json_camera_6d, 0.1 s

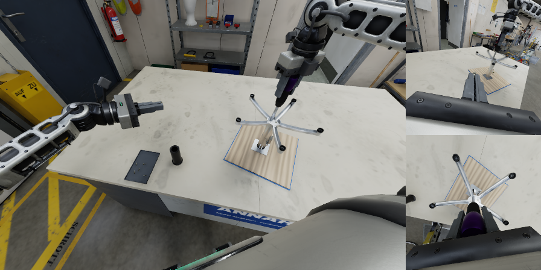R 269 -143 482, 1 64 77, 95 -24 19, 37. L -144 -95 480, 87 -23 43, 46 68 -57, 2. Base. Head -18 50. Camera 576, 0 -64 -77
{"right": {"position": [0.269, -0.143, 0.482], "rotation": [-0.305, -0.729, 0.613, 0.952, -0.239, 0.190], "gripper": 0.037}, "left": {"position": [-0.144, -0.095, 0.480], "rotation": [0.167, -0.694, -0.700, 0.461, 0.682, -0.567], "gripper": 0.002}, "base": [0.000, 0.000, 0.000], "head": [-0.313, 0.873]}

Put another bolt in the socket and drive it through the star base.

{"right": {"position": [0.269, -0.151, 0.473], "rotation": [-0.305, -0.731, 0.611, 0.952, -0.236, 0.194], "gripper": 0.027}, "left": {"position": [-0.115, -0.108, 0.490], "rotation": [0.168, -0.695, -0.699, 0.463, 0.682, -0.567], "gripper": 0.000}, "base": [0.000, 0.000, 0.000], "head": [-0.313, 0.873]}
